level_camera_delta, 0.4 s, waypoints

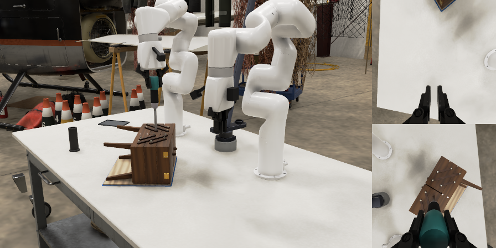R -128 284 1594, 11 97 -21, -88 -1 -48, 36. L 98 354 1229, 0 100 -1, 62 1 78, 12. Camera 635, 0 27 96, 100 2 0

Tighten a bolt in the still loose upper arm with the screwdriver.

R501498502501500500491 L500500500
